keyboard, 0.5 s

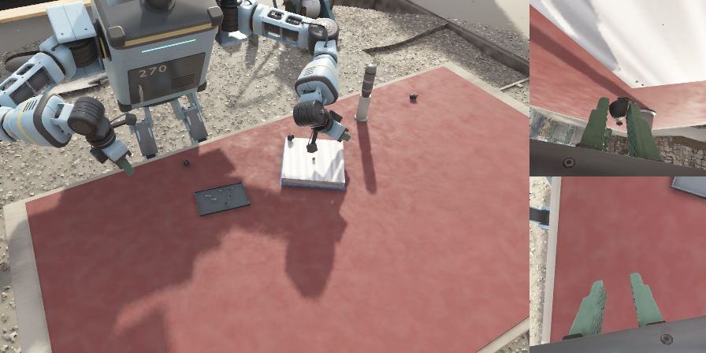R -381 789 845, 18 97 19, 75 -1 -67, 30. L 258 840 1057, 61 68 39, -59 6 81, 22. Base. Camera 909, 0 70 72, 100 -1 0

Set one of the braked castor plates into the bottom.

L> a5 f13 w3 x2
